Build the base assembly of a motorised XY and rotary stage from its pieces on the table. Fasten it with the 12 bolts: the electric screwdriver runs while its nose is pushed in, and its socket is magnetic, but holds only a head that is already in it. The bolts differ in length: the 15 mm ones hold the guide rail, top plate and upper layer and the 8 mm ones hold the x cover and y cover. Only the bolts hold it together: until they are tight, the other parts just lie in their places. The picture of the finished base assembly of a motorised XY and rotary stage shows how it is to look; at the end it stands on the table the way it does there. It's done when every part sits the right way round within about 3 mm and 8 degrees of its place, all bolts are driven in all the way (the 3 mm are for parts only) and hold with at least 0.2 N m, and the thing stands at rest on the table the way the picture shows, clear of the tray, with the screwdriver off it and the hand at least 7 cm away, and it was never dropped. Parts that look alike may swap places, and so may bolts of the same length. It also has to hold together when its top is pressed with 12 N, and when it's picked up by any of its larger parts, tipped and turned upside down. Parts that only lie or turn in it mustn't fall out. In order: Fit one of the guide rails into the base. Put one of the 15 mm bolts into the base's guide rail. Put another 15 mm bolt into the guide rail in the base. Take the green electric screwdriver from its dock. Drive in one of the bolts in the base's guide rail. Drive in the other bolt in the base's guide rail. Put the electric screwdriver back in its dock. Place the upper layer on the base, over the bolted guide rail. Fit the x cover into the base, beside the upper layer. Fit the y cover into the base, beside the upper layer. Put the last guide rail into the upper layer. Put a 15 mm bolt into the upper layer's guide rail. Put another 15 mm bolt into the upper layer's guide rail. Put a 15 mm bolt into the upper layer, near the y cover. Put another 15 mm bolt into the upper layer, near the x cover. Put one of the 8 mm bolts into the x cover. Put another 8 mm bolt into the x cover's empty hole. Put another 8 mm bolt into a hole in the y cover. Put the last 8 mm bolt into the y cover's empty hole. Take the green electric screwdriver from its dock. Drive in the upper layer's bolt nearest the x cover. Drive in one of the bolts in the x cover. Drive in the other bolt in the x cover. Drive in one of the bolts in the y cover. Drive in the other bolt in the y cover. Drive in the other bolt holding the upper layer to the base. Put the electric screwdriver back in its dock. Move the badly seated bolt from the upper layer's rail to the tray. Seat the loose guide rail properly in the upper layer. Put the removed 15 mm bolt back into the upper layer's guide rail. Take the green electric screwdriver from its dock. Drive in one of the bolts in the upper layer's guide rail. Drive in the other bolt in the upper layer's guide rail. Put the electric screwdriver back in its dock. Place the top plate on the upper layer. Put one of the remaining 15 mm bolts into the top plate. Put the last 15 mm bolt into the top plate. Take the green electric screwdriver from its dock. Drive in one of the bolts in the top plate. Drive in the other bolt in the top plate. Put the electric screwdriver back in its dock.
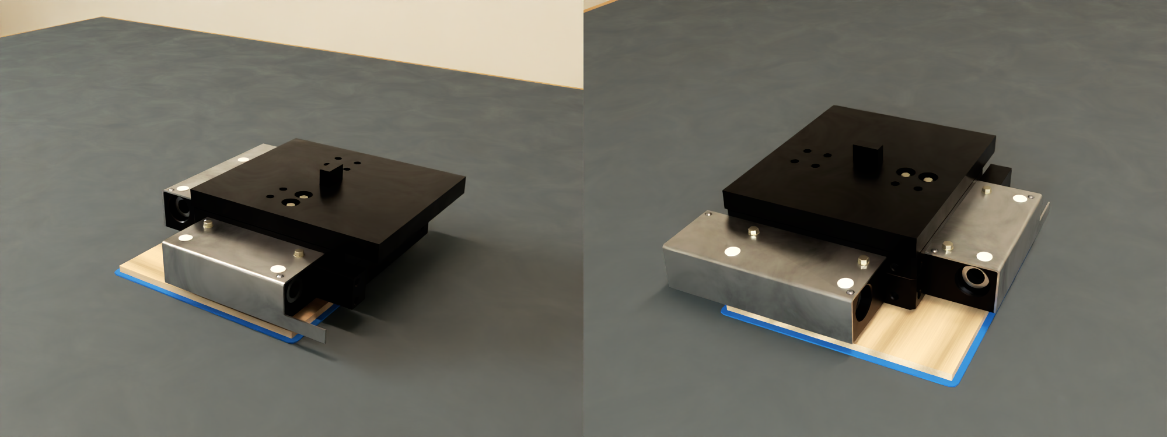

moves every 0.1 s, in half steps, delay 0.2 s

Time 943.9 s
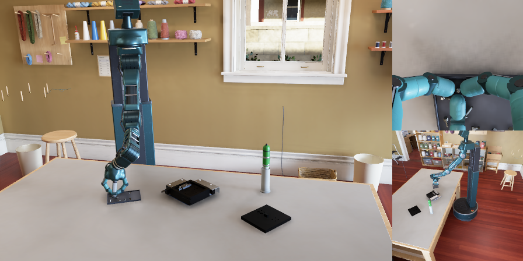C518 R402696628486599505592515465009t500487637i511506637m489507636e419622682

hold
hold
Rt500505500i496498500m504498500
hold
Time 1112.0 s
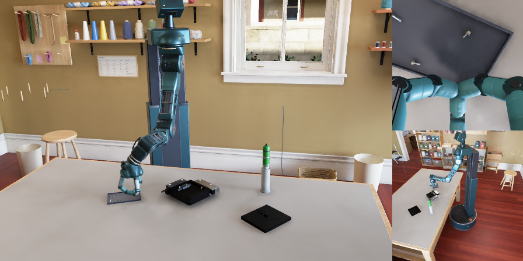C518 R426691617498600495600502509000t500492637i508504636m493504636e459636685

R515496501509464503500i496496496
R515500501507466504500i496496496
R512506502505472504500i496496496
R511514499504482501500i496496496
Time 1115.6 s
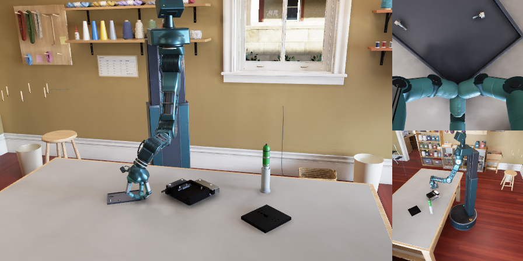C518 R433695615500600500589500545001t500491636i508504636m492505637e461638689

Rt500497500
Rt500497500
Rt500499500
R500502500
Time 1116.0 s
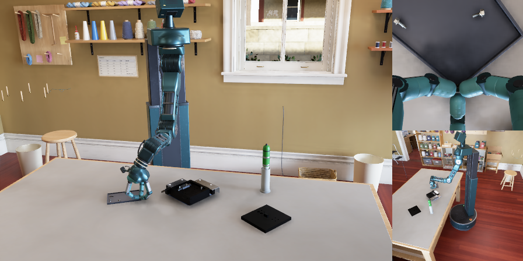C518 R433695615500600500589500545007t500488636i510506636m489506637e462638689

R498504499m500500499
R498504499
hold
hold
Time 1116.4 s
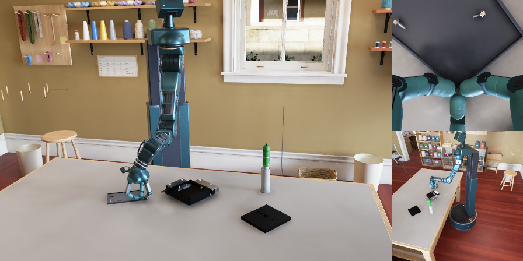C518 R433695615500600500589500546008t500488636i511506636m489506637e461638689

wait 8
Rt500502500i498499500m502499500
Rt500505500i496498500m504498500
hold
Rt500504500i496498500m504498500
Rt500500499i498499499m501499499
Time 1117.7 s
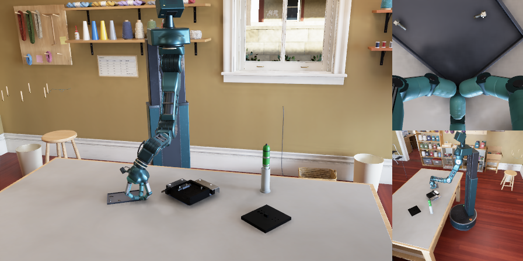C518 R433695615500600500589500545005t500490636i509505636m490506636e461638688

Rt500502498i496498496m504498496
Ri496498496
R500502500t500503498i496498497m504498497
hold
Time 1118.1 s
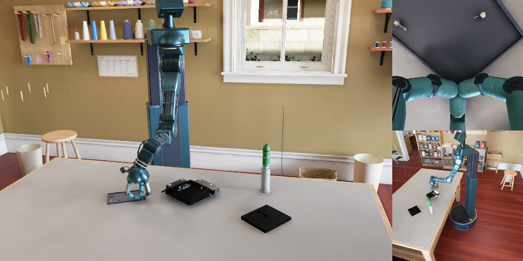C518 R433695615500600500589500545001t500491636i508504636m492505636e461638688

R500498500
R500496500
R498492499
R497488501
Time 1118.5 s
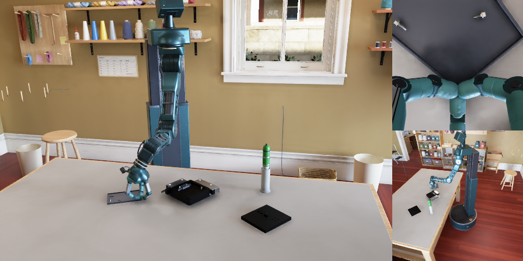C518 R433695615500600500589500545000t500492636i507504636m492505636e461638688

R495488502
R497488503
R497492501
hold
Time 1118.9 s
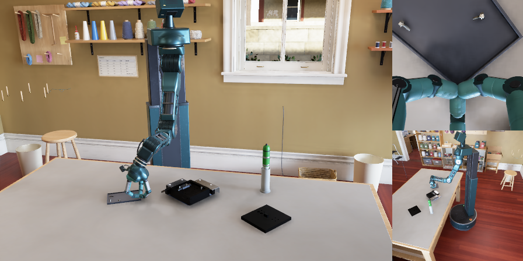C518 R433693616500600500589500546000t500492636i507504636m492505636e461638689

hold
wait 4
R500498500
R502482501i497498499
R508464501500498500500t500502499i498499499m503498498
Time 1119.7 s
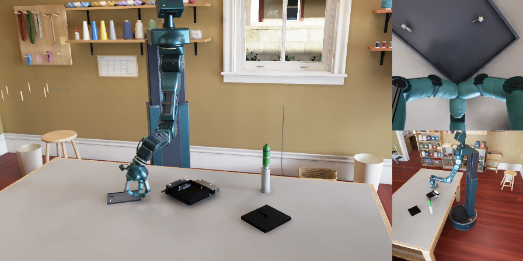C518 R432692616500600500589500545000t500492636i507504636m492505636e461638689

R535456501500492500500m502498499
R564458505502488501500t500501499
R586466508502484501500i499499499
R595472511500480500500i499499500m502499499
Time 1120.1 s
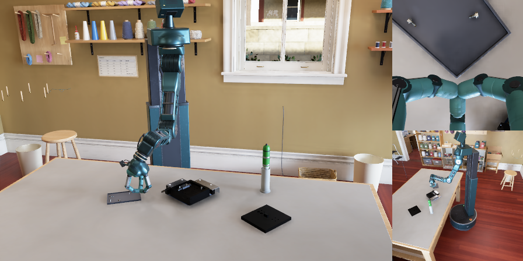C518 R435686616500600500588500547000t500492636i507504636m492505636e462638689

R599478513501480498500
R600482511501480498500
R600484511501480498500
R602486511501480498500
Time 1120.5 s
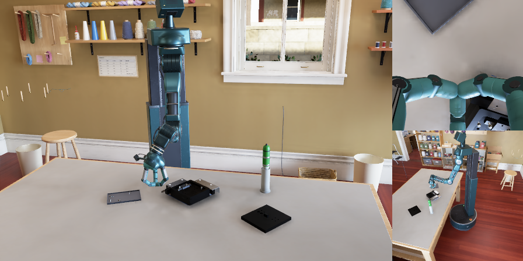C518 R454680618500600500581501558000t500492636i507504636m492505636e468640692

R602490511503480499500
R602492510502480501500
R601496509500480500500m501499499
R600498511501478498500m501499499
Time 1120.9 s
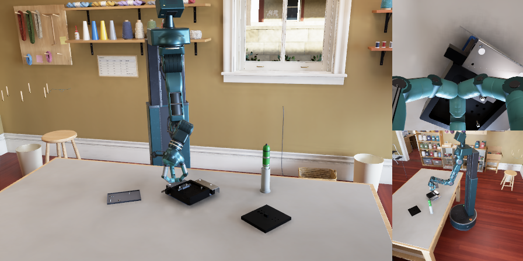C518 R474677620500600500572500569000t500492636i507504636m492505636e475640694

R598500510501480498500m501499499
R596502509501480498500m501499499
R580510508501484498500m501499499
R559518507501488498500m501499499
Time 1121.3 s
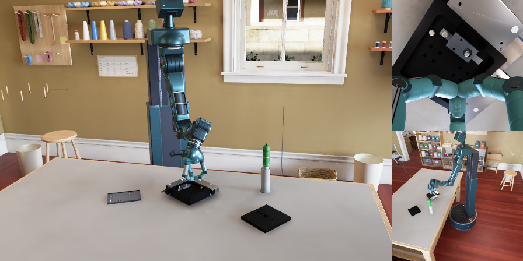C518 R495677622499600500561500579000t500492636i507504636m492505636e482639694

R532526505m501499499
R514528503m501499499
R502520501500498500500m501498499
hold
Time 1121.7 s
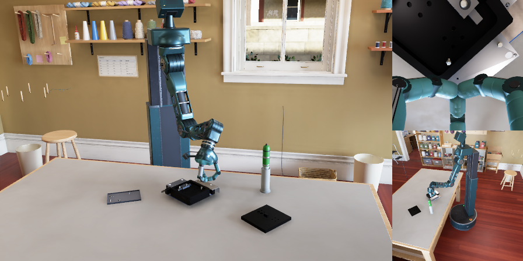C518 R508680624500600501554500584001t500492636i507504636m492505636e486638694

R500502500
Ri500499500
hold
Rm501498499
Rm501498499
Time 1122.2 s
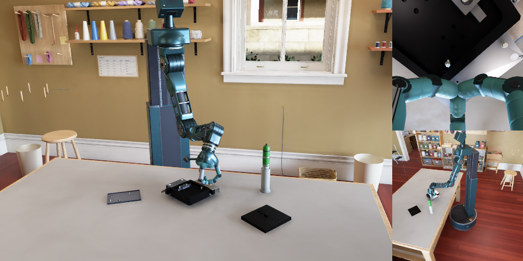C518 R508683624500600501553500585001t500492636i507504636m492505636e486639695

Rm501498499
Rm501498499
Rm501498499
Rm501498499
Rm501498499
Rm501498499
R500502500m501498499
R500506500m501498499
R500506500m501498499
R500504500m501498499
R501502498m501498499
Rm501498499
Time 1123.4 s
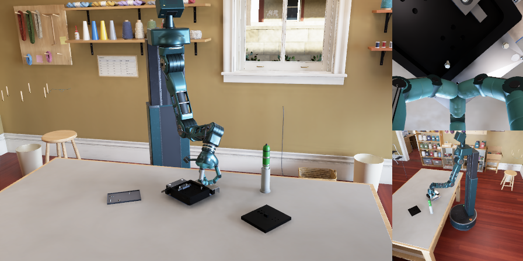C518 R508684624500600501553500585001t500492636i507504636m492505636e486639695

Rm501498499
Rm501498499
Rm501498499
R500502500m501498499
R500506500m501498499
R499508502m501498499
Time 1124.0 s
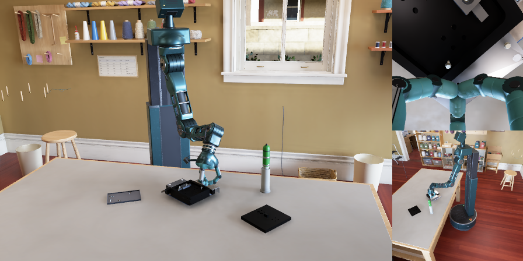C518 R508684624500600501553500585001t500492636i507504636m492505636e486639695

Rm501498499
Rm501498499
R500500500m501498499
Rm501498499
Rm501498499
Rm501498499
R500502500m501498499
Rm501498499
R500502500m501498499
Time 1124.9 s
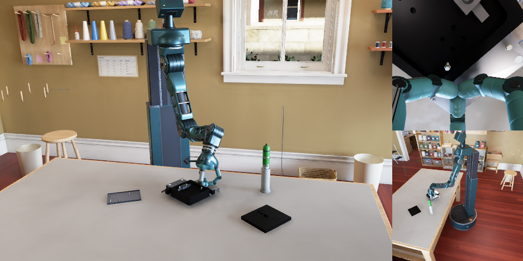C518 R508685624500600501553500585001t500492636i507504636m492505636e486639695

Rt500501500i499499499
hold
hold
hold
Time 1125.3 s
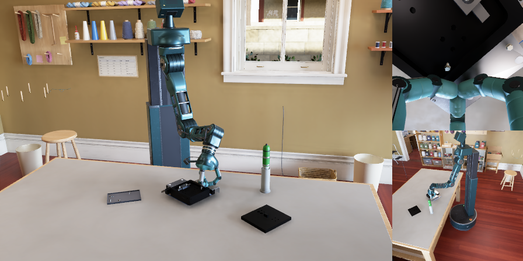C518 R508685624500600501553500585000t500492636i507504636m492504636e486639695

R500502500
R500504500
hold
hold
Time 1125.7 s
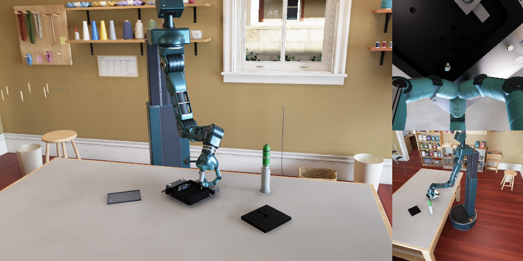C518 R508686624500600501553500585000t500492636i507504636m493504636e486639695

hold
hold
hold
hold
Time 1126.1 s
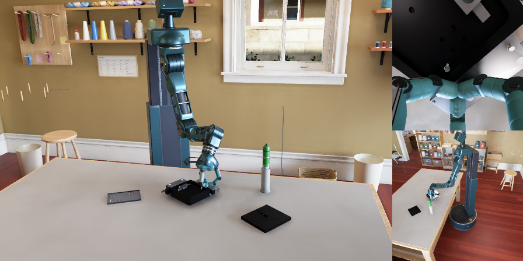C518 R508686624500600501553500585000t500492636i507504635m493504636e486639695

hold
hold
hold
hold
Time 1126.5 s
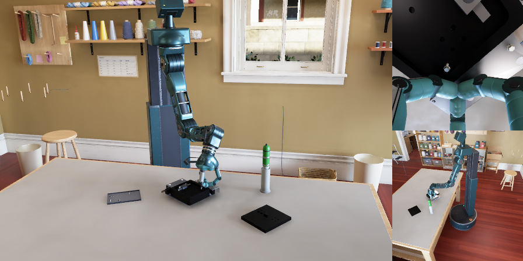C518 R508686624500600501553500585000t500492636i507504635m493504636e486639695

hold
hold
Rt500498500i501501500m499500500
Rt500497501i503502501m498501501
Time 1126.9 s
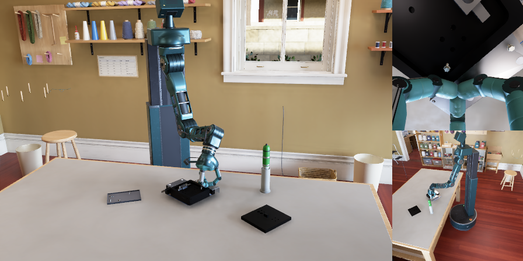C518 R508686624500600501553500585000t500492636i507504635m493504636e486639695

Rt500497501m497502501
hold
Rt500498500
hold
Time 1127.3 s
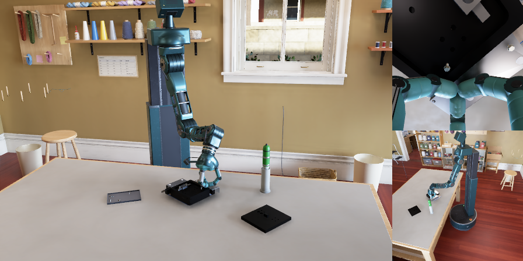C518 R508686624500600501553500585003t500490636i509505636m491505636e486639695

Rt500498501
hold
R502500501
hold
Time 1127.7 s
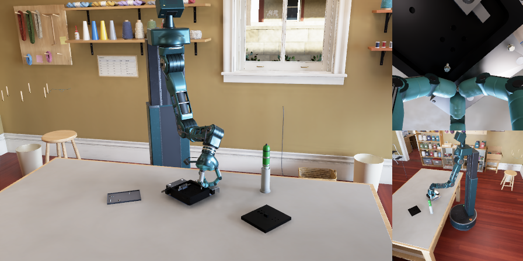C518 R508686624500600501553500585006t500489636i509505636m490506637e486639695

R499502502
hold
Ri501501501
Rt500497501i502501501m498501500
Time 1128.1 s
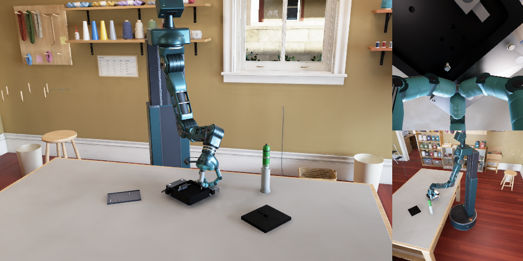C518 R508686624500600500553500585006t500488636i509505636m490506637e486639695

Rt500498501i501500500m499500500
R500500500t500496501i502501500m498501500
R501496498t500498501i501500500m500500499
R501492498t500495501i503502500m498501500
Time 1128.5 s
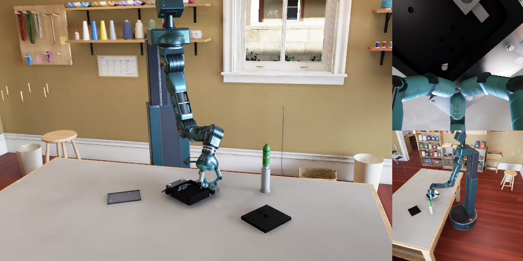C518 R508686624500600501553500585008t500488636i511506637m489506637e486639695

R500488500t500499500i501500500m499500500
R500486500t500496499i504502499m496502500
R500486500t500498499i503502500
R500490500m497502500
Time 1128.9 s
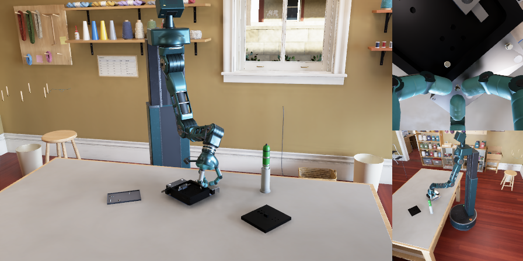C518 R508685624500600501553500585013t500484637i513507637m488507636e486639695

hold
hold
hold
hold
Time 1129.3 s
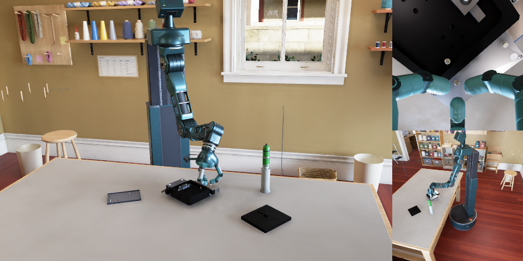C518 R508683624500600501553500585019t500482636i515509636m484509636e486639695

hold
hold
hold
hold
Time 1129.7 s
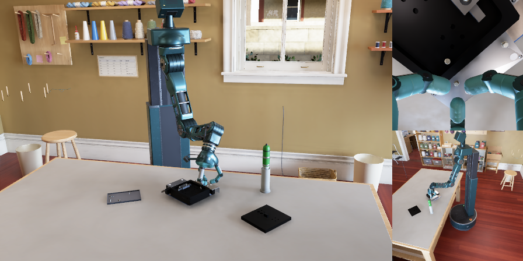C518 R508683624500600501553500585019t500482636i515509637m484509636e486639695

hold
hold
hold
hold
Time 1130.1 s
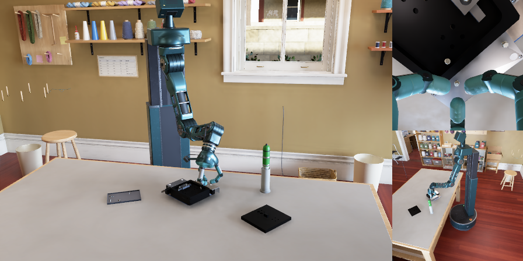C518 R508683624500600501553500585019t500482636i515509637m484509636e486639695

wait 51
R496494499500502500500
R485484499498504499500
R465480497498510499500
R434486495499520497500
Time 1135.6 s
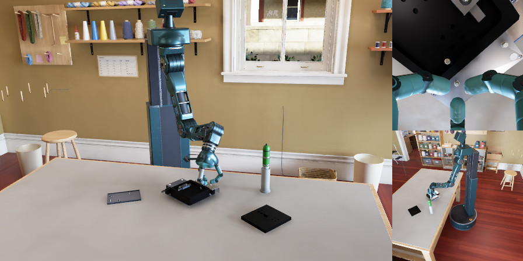C518 R508682624500600501554500584019t500482636i515509637m484509636e486639695

R410494491499526497500
R398500490498530499500
R396502488496530499500
R394500487496532499500
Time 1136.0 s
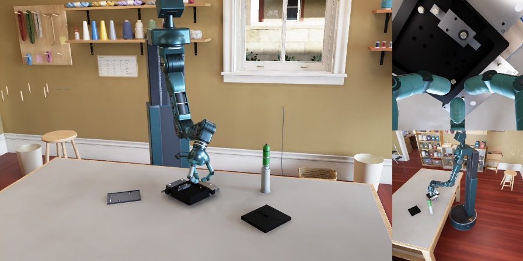C518 R496679623501600499564500577020t500482636i516509637m484509636e482640695

R392500489496532499500
R392500489498532499500
R394504489498530499500
R394504487498530499500
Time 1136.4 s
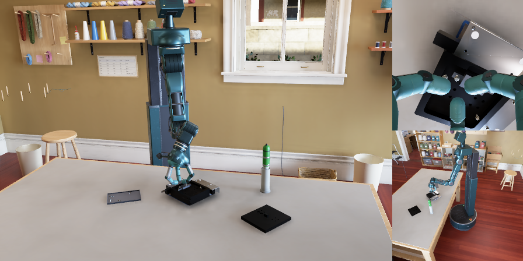C518 R475679620502600497579500561020t500482636i516509637m484509636e475641695

R396508490496532499500
R396510488496532499500
R394514489496532499500
R394514487498530499500
